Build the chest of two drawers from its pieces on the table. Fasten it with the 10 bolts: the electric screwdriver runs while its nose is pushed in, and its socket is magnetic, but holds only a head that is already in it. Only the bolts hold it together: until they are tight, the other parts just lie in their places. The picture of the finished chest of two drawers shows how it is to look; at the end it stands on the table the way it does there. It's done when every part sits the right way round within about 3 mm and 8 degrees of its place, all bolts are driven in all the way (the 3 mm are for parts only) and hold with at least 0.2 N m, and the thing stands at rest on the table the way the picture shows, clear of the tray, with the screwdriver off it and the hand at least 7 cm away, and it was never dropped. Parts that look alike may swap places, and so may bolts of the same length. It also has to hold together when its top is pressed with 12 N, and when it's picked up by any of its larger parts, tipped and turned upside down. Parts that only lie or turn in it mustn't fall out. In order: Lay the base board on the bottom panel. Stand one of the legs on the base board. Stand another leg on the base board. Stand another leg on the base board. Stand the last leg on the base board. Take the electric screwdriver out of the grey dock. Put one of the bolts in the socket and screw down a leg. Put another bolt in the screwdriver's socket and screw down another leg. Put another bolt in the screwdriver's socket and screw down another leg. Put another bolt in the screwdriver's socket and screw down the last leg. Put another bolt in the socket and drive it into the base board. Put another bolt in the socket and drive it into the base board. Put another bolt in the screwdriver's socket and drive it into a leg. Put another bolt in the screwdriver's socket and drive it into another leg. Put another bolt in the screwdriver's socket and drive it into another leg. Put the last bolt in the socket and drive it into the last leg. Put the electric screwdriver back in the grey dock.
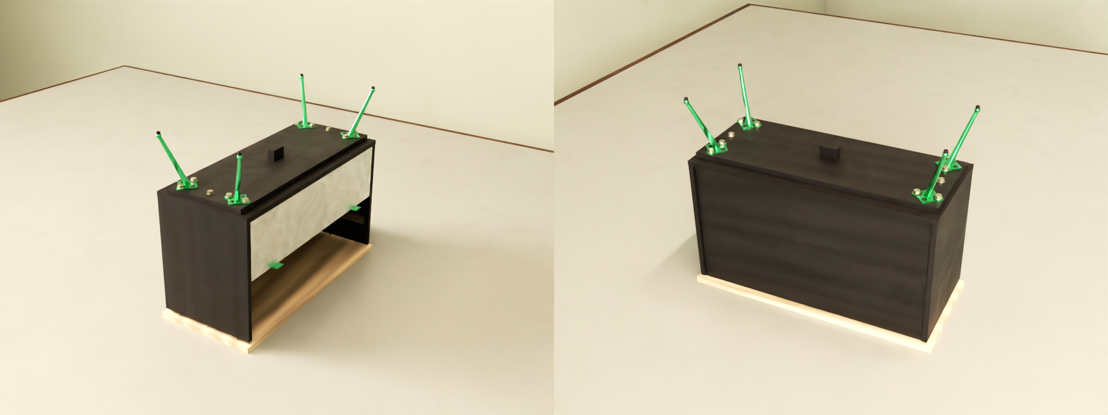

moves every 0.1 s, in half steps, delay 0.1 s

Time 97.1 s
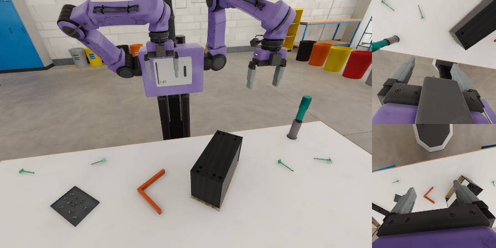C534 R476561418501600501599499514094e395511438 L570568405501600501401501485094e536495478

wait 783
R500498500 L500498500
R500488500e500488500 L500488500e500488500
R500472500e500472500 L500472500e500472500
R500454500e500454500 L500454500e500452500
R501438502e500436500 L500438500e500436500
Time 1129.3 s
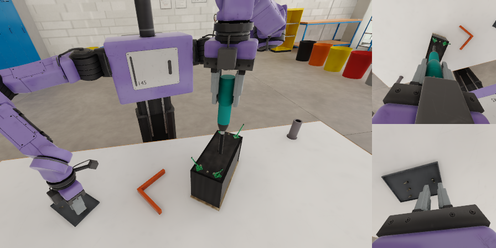C534 R404642330497600494584499446021e344551378 L521551341501600499407501537037e567523406

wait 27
R500502500500500500490
R500510500500504500500
R500520500500506500500
R500528500500508500500
R500530500
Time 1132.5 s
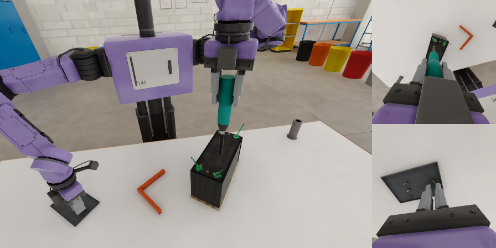C534 R404643330497600494584500445011e344551377 L521551341501600499407501537037e567523406

R499526498
R497522499500502500503
hold
R498506501500500500495
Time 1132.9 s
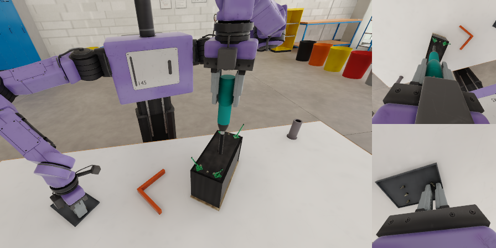C534 R404647330497600494582500443014e346552376 L521551341501600499407501537037e567523406

R500504500500500500486
hold
hold
hold
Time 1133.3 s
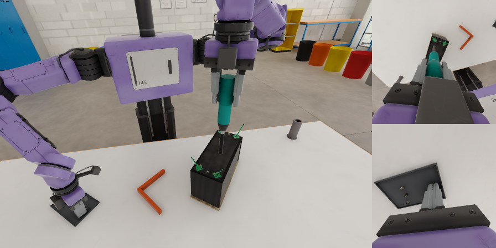C534 R404648330497600494582500443002e346552375 L521551341501600499407501537037e567523406

hold
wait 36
R500502500 L497498499
R500482500 L481494500500496500500
R503460501501500497500 L459490504500490500500
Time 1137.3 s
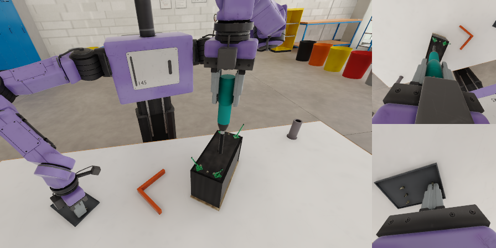C534 R404648330497600495582500443002e346552375 L521551341501600499407501537037e567523406

R526438508511502490500 L429484509500482500500
R555430516525502480500 L407480512500476500500e455466480
R588428526540504469500 L388476515500472500500
R610428528550504461500 L378476514500470500500e431460474
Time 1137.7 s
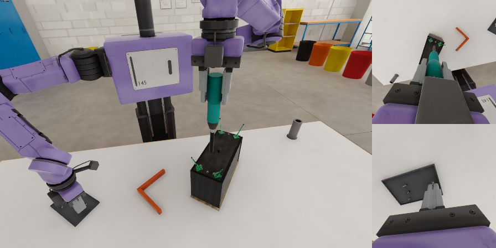C534 R407640331501600499582499442002e345550377 L513550342501600499405502530037e563519404

R624426532556506454500 L371476514500468500500
R629420534558506454500e541504453 L368478516500468500500
R634416535559506451500 L374476516500470500500
R634414535559506451500 L385478516498472501500e418468485
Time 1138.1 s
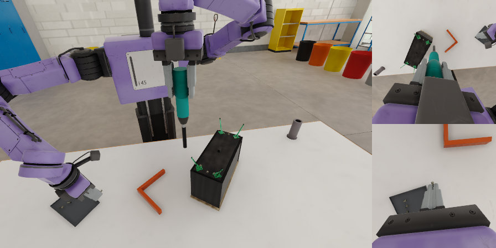C534 R425629335522594525579498439002e350549370 L493546344502600500401502514037e551512400

R636414534559506451500 L411492513498478501500
R637412532559508451500 L439510507499486503500
R634410530559508451500e557524458 L467516503501492502500
R630408530559508451500
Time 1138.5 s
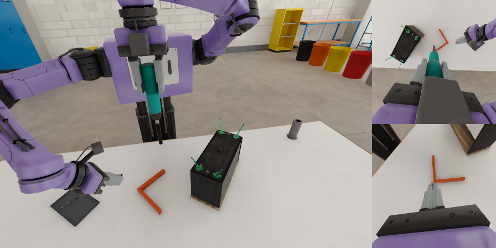C534 R445616340545574551577497436002e358551363 L477545346502600500400502500037e540508398

R623412528557506452500
R614416527554506455500
R597428522546506462500
R580442516538506469500e541534483
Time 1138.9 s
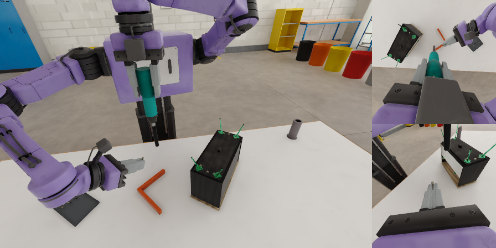C534 R467600345563538568574499433002e369556356 L475547346501600500400501499037e539508397

R553462511525504480500
hold
hold
hold
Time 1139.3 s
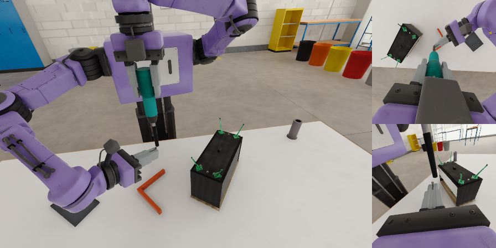C534 R475594346567522571573500431002e372559355 L475547346501600500400501499037e539508397

hold
hold
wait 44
L498502505
L493506511
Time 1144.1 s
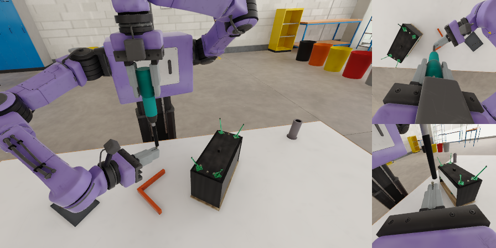C534 R475594347567521571572500431002e372559355 L475547346501600500400501499037e539508397

L493510511
L495512508
L497510503
L499508503
